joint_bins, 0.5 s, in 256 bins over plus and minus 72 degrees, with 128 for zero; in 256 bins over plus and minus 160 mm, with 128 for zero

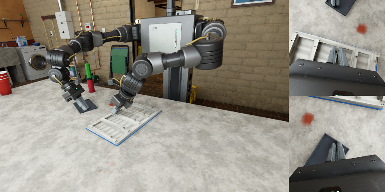R joints 86 22 -108 50 -69 40 7, 611 -218 18, -20 45 -87, 91 42 0, 6. L joints 80 15 -94 79 -49 8 63, 573 -30 33, 1 -59 -81, -100 0 -1, 11. Torso joints 646. Base. Camera 1031 457 388, -75 -52 -40, -56 83 -3

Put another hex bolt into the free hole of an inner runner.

133 128 124 125 124 134 124 19 131 135 131 139 124 127 132 26 128 128 128 128
